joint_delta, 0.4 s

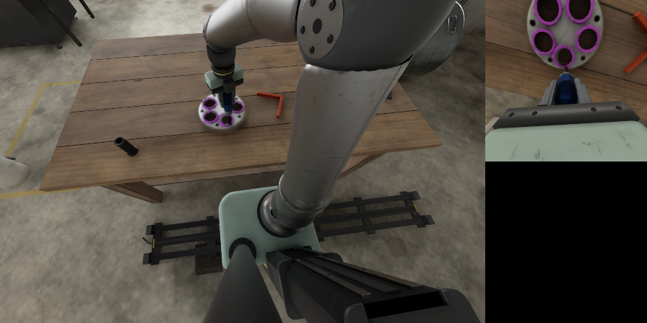R joints -11 10 9 113 -2 57 1, 439 140 174, 0 0 -100, 34 -94 0, 33. Torso joints 403. Base. Camera -10 142 631, 40 -5 -91, -13 -99 0

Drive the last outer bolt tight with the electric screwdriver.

R498505499506495490505490 B500500500
